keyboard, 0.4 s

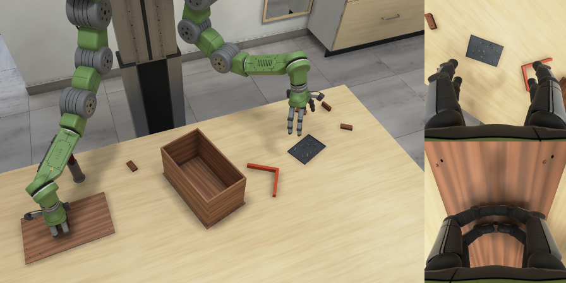R -544 1216 620, -6 100 -2, -39 0 92, 0, tips 18 -6 129, 18 3 129, -18 10 130, -18 -8 130. L 355 1022 983, 23 96 -13, -50 0 -86, 126, tips 18 74 147, 18 -74 147, -18 -74 147, -18 74 147. Base. Camera 1988, 0 76 65, 100 0 0

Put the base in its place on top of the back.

R> d7 r53 w2 q2 ring 0 1 -1
